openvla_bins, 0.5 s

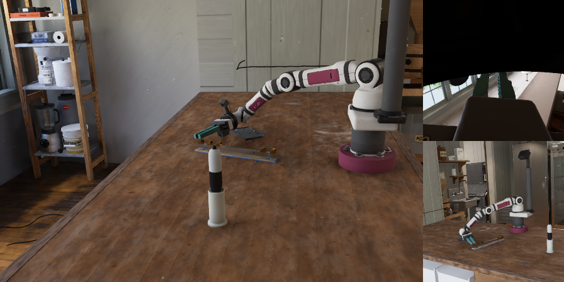R -44 -19 1571, -70 34 -62, 67 3 -74, 12. Camera 516, -4 -95 -31

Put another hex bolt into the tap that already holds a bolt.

128 125 127 151 120 146 128
